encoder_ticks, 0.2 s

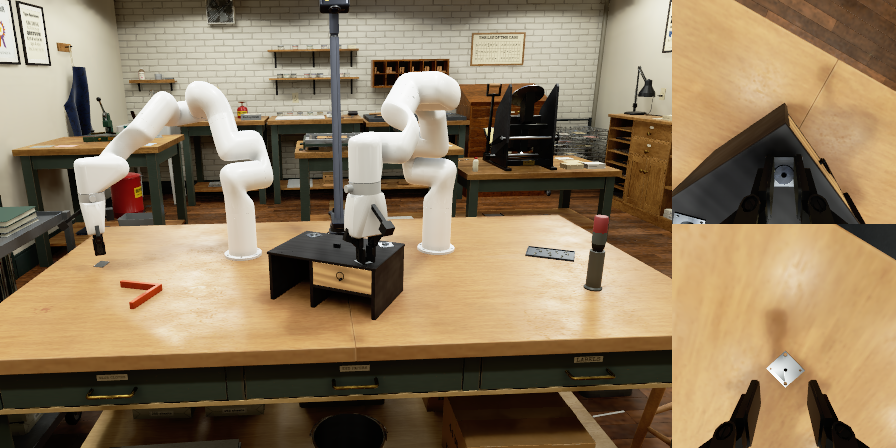R joints 33 -29 -114 129 -38 45 10, 122 -780 67, 0 0 -100, -91 -42 -1, 48. L joints 35 22 -5 99 1 59 57, 547 39 166, 2 1 -100, 44 -90 -1, 19. Camera 1756 -84 585, -96 4 -27, 5 100 -1
2425,1721,746,3520,1615,2557,2163,48,2449,2293,1997,3178,2054,2717,2694,19

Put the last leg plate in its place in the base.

2425,1722,746,3520,1615,2557,2163,48,2445,2296,1996,3179,2064,2715,2703,0
